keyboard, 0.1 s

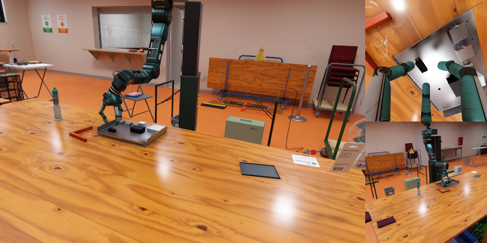R -350 422 1146, 0 100 0, 99 0 10, 58, tips 0 -37 153, 32 19 152, -32 19 152. Base. Camera 494, 2 34 94, 100 -5 0

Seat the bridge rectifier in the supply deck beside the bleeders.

> d1 f9 w1 x1
